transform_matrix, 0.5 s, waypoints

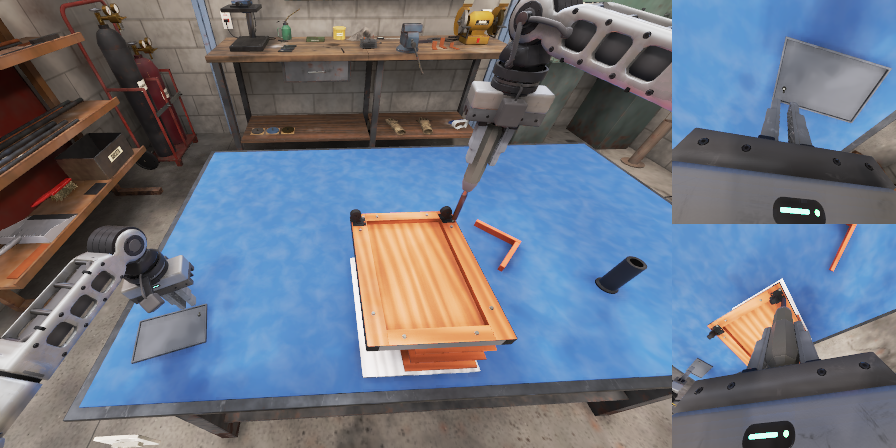R 562 -273 1103, 0 0 -100, -21 -98 0, 29. L 422 336 820, 4 -13 -99, -32 94 -14, 12. Base. Head 0 45. Camera 122 0 1365, 71 0 -71, 0 -100 0
right matrix: 0.977 -0.214 0.000 0.562 -0.214 -0.977 0.003 -0.273 -0.001 -0.003 -1.000 1.103; gripper: 0.029
left matrix: -0.947 -0.318 0.045 0.422 -0.322 0.938 -0.132 0.336 0.000 -0.139 -0.990 0.820; gripper: 0.012
base: 0.000 0.000 0.000
head: -0.001 0.785

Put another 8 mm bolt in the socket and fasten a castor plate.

right matrix: 0.977 -0.214 -0.003 0.562 -0.214 -0.977 0.003 -0.274 -0.004 -0.003 -1.000 1.099; gripper: 0.000
head: -0.003 0.785
